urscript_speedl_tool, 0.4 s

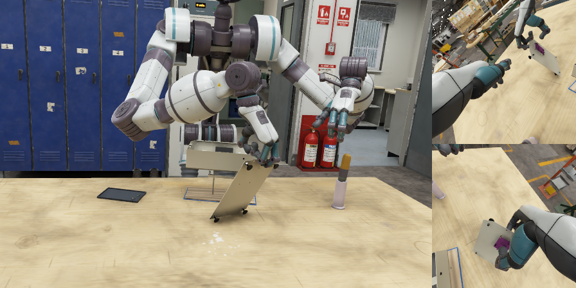R 134 315 1114, -17 92 34, 65 37 -67, 28, tips 24 25 133, 25 92 135, 8 54 93. L 407 258 1225, 0 100 0, 34 0 94, 0, tips 83 -118 99, 33 -101 130, 7 -105 137. Base. Camera 532, 2 24 97, 100 -6 0

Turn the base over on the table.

speedl(in_tool([0.000, 0.000, 0.000, 0.00, 0.00, 0.00]), a=5) # right
rq_move(207) # right
set_thumb([0.000, 0.013, 0.001]) # right
set_index([0.000, 0.000, 0.000]) # right
set_middle([0.000, 0.000, 0.000]) # right
speedl(in_tool([0.000, 0.000, 0.000, 0.00, 0.00, 0.00]), a=5) # left
rq_move(255) # left
set_thumb([0.000, 0.000, 0.000]) # left
set_index([0.000, 0.000, 0.000]) # left
set_middle([0.000, 0.000, 0.000]) # left
set_base([0.000, 0.000, 0.000])
